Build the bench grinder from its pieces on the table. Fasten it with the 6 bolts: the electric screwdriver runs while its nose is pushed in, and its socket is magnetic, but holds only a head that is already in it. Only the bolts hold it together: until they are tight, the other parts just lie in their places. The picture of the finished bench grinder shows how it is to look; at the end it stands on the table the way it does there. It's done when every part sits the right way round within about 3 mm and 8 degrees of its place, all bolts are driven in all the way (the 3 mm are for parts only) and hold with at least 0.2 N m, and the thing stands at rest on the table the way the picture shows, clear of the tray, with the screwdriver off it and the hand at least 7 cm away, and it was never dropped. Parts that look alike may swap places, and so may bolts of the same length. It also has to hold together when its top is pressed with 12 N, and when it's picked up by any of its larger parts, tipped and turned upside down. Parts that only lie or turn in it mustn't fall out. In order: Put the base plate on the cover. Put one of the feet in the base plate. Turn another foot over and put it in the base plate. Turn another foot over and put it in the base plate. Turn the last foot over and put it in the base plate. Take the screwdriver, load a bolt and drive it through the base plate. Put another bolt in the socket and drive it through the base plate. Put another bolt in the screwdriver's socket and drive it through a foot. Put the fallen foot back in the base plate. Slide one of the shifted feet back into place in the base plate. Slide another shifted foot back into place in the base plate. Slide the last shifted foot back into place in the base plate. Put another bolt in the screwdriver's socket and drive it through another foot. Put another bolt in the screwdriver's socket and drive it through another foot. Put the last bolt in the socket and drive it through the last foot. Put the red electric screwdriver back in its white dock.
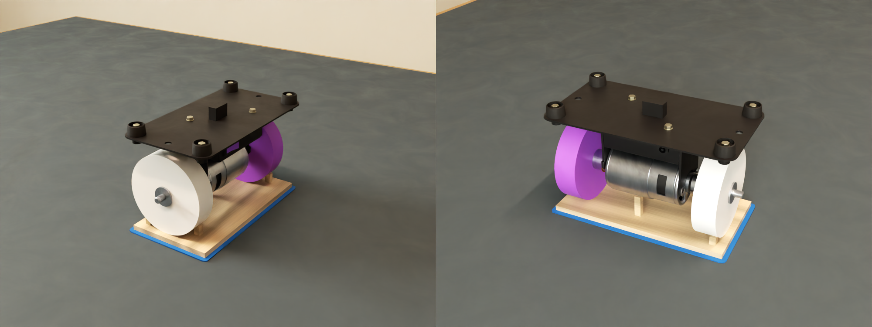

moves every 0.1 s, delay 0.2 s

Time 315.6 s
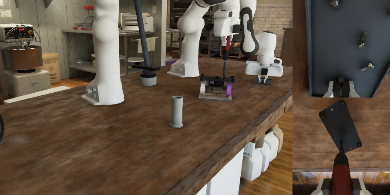C518 R590531551502600500565499576027e479435547 L670595626500600501595500468002e615451653

hold
hold
hold
R498507501
hold
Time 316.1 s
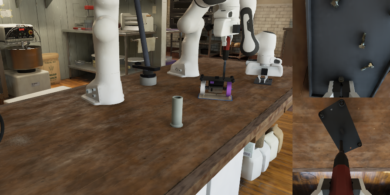C518 R590531551502600500565499576027e479435547 L670595626500600501595500468002e615451653

hold
hold
R498507500
hold
hold
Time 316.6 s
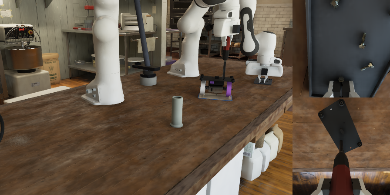C518 R590531551502600500565499576027e479435547 L670595626500600501595500468002e615451653

hold
hold
hold
hold
hold
